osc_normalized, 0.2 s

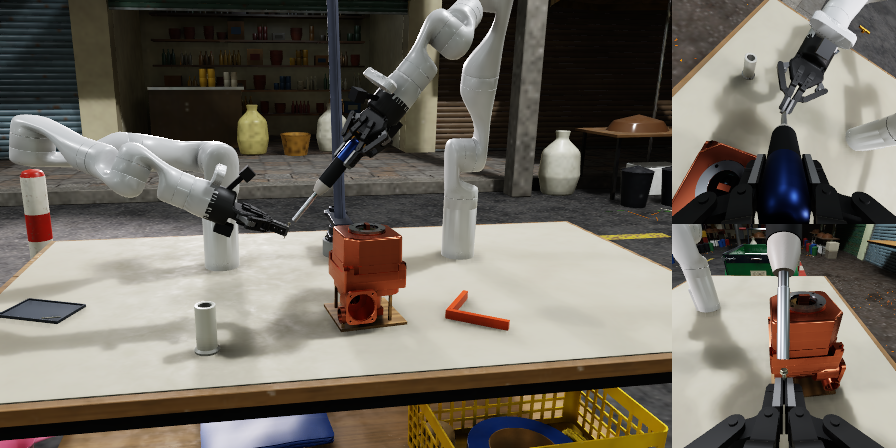R 399 -201 193, 0 91 -41, 100 0 0, 2. L 398 -49 344, 0 -64 -77, -87 -38 32, 32. Camera 1592 -265 513, -96 15 -25, 16 99 0

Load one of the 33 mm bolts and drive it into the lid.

[-0.007, 0.037, 0.025, 0.000, 0.000, 0.000, 1.00, 0.000, 0.000, 0.000, 0.000, 0.000, 0.000, 0.48]
